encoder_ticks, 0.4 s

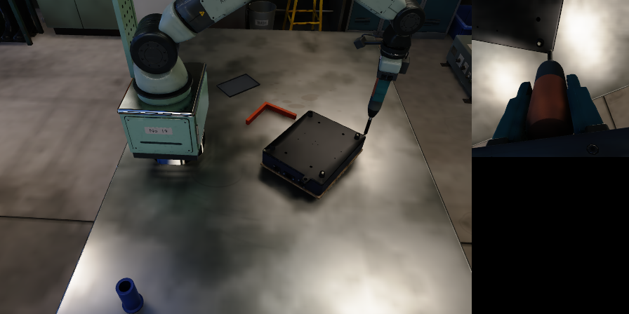R joints -5 51 -3 69 3 60 17, 606 9 230, 0 1 -100, 26 96 1, 37. Camera 266 -872 831, -5 70 -71, 100 7 -1
1989,2628,2013,2829,2084,2735,2241,37

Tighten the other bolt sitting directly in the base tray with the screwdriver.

1989,2630,2013,2833,2084,2730,2241,0
